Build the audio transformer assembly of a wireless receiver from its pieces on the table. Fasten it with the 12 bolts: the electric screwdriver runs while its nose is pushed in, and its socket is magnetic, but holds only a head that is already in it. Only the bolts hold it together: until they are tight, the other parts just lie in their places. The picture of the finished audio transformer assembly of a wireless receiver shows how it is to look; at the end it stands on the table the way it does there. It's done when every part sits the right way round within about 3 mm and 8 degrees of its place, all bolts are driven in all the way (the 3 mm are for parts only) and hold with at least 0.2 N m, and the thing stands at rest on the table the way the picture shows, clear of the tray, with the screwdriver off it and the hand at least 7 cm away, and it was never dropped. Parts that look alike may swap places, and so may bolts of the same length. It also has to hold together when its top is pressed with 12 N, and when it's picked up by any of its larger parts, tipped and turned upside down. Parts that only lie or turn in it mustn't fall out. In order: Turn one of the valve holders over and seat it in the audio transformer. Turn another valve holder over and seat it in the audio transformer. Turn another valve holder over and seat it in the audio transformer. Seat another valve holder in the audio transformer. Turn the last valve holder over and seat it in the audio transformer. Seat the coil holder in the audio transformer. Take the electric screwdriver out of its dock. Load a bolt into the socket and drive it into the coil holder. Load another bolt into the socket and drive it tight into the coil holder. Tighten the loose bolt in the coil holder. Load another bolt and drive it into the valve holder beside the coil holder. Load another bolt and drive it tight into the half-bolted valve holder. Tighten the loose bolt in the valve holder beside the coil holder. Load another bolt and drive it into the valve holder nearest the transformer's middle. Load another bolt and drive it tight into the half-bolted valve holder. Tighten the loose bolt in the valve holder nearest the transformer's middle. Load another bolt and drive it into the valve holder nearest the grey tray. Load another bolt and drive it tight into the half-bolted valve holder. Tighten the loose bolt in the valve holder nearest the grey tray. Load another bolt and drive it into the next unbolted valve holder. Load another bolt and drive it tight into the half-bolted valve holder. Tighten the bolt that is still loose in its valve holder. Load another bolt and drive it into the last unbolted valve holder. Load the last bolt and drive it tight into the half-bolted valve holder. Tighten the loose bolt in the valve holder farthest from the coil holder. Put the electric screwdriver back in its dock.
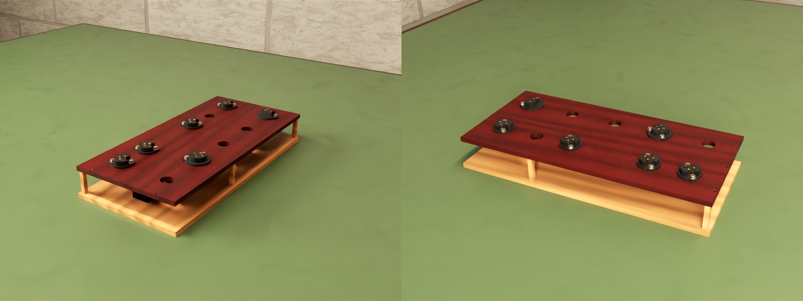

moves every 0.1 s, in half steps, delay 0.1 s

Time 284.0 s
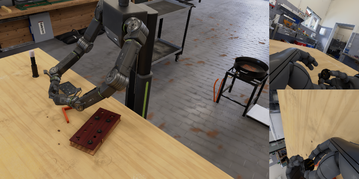C535 R391736568544468416470583453021t512520605i520554606m505552605r492535550l482534546e426697665 L397733559450533580586526544042t512488604i520433606m505433605r492466555l483467550e490675522

hold
hold
hold
hold
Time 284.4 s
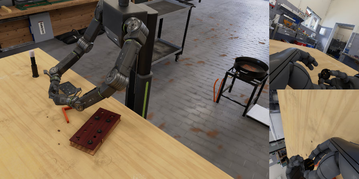C535 R391736568544468416470583453021t513520605i520554606m505552605r492535550l482534546e425697666 L397734559450533580586526544042t512488604i520433606m505433605r492466555l483467550e490675522

hold
hold
hold
hold
Rt501506499
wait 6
Rt500506499
hold
hold
hold
Rt501505499
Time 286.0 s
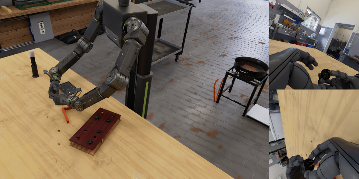C535 R391736568544468416470583453021t512520605i520554606m505552605r492535550l482534546e425697666 L397734559450533580586526544042t512488604i520433606m505433605r492466555l483467550e490675522

hold
L500500504
Rt502506499 L496498506501500502500
L491498509503502501500
L486496512504502503500
L485494514504502503500
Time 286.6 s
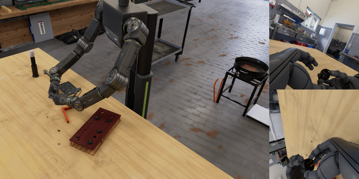C535 R391736568544468416470583453021t512519605i520554606m505552605r492535550l482534546e425697666 L396734560450532580586526544042t512488604i520433606m505433605r492466555l483467550e489676522

L485494514504502503500
Rt501506499 L487496514
L489500514
L492502515
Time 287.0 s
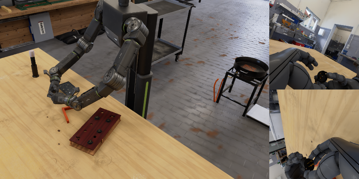C535 R391736568544468416470583453021t513519605i520554606m505552605r492535550l482534546e425697666 L393733562451530582587526543042t512488604i520433606m505433605r492466555l483467550e486676524

L494504514
L495504512
L497504511
hold
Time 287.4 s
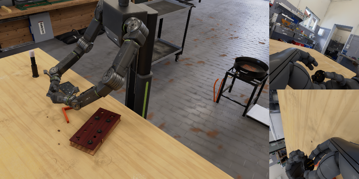C535 R391736568544468416470583453021t513519605i520554606m505552605r492535550l482534546e425697666 L392734564451530582587526543042t512488604i520433606m505433605r492466555l483467550e485677526

L500500504
hold
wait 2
Rt500506499
hold
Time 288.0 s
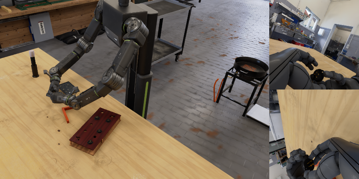C535 R391736568544468416470583453021t513519605i520554606m505552605r492535550l482534546e425697666 L392734565451530582586526543042t512488604i520433606m505433605r492466555l483467550e484678526

hold
Rt501506499
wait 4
Rt502506499
hold
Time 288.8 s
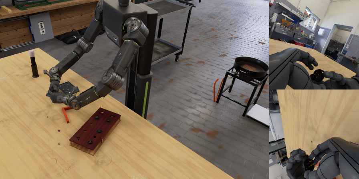C535 R391736568544468416470583453021t512520605i520554606m505552605r492535550l482534546e425697666 L392734565451530582586526543042t512488604i520433606m505433605r492466555l483467550e484678526

hold
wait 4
L501498502
L501496502498498501500
Rt501506499
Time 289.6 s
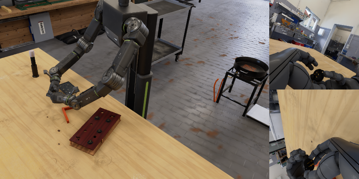C535 R391736568544468416470583453021t513519605i520554606m505552605r492535550l482534546e425697666 L392734565451530582586526543042t512488604i520433606m505433605r492466555l483467550e484678526

L501496502496498502500
hold
L501498502
hold
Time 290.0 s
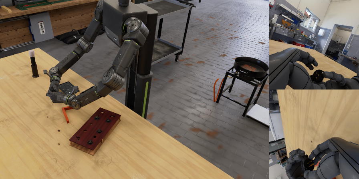C535 R391736568544468416470583453021t513519605i520554606m505552605r492535550l482534546e425697666 L391734565449531581586527543042t512488604i520433606m505433605r492466555l483467550e485678526

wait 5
Rt500506499
hold
hold
hold
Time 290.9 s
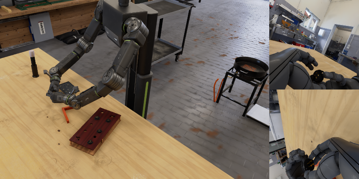C535 R391736568544468416470583453021t512520605i520554606m505552605r492535550l482534546e425697666 L391734565449531581586527543042t512488604i520433606m505433605r492466555l483467550e485678526

Rt502505499
hold
hold
Rt501506499
hold
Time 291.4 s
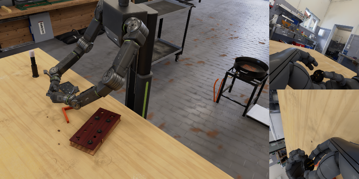C535 R391736568544468416470583453021t513519605i520554606m505552605r492535550l482534546e425697666 L391734565449531581586527543042t512488604i520433606m505433605r492466555l483467550e485678526

hold
L503498501502500499500
hold
L503498501504498498500
L503498501
hold
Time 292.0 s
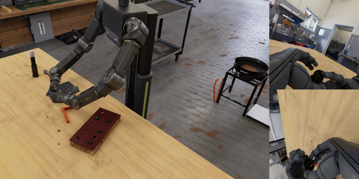C535 R391736568544468416470583453021t512519605i520554606m505552605r492535550l482534546e425697666 L391734565449530581586526544042t512488604i520433606m505433605r492466555l483467550e485678526

L503498501502500499500
hold
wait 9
Rt500506499
hold
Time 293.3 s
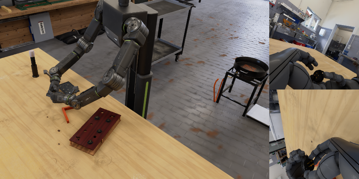C535 R391736568544468416470583453021t512519605i520554606m505552605r492535550l482534546e425697666 L392734565449530581586525545042t512488604i520433606m505433605r492466555l483467550e485678526

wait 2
Rt501505499
hold
Lt500497500i499503500m500502500
Rt502506499 Lt500495500i499506500m500505500
Lt500495500i500506500
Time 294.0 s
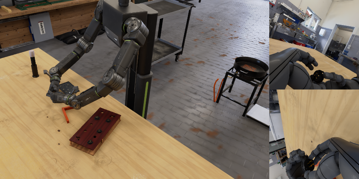C535 R391736568544468416470583453021t512519604i520554606m505552605r492535550l482534546e425697666 L392734565449530581586525545041t512488604i520434606m505434605r492466555l483467550e485678526

Lt500496500i500506499m500505500
Lt500496500i500506500m500505500
Li500506500m500505500
Lt500496500i500505500m500505500
